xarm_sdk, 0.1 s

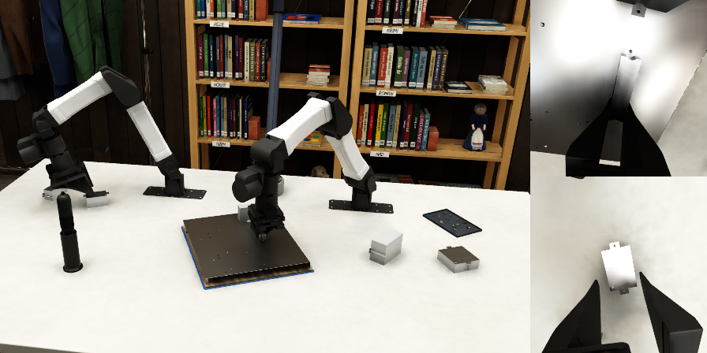R 185 -528 57, -12 25 -96, 90 44 0, 56. L 358 25 46, 0 -1 -100, -42 91 -1, 19. Camera 1689 208 791, -91 -12 -40, -14 99 2
right.set_servo_cartesian([185.5, -527.6, 57.1, -179.9, -15.9, 116.0])
right.set_gripper_position(640)
left.set_servo_cartesian([358.3, 24.7, 45.7, -179.7, -0.5, -155.1])
left.set_gripper_position(220)

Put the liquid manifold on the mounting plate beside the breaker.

right.set_servo_cartesian([185.4, -527.6, 57.3, -179.9, -15.8, 116.0])
left.set_servo_cartesian([358.4, 24.7, 44.0, -179.6, -0.5, -154.8])
left.set_gripper_position(107)
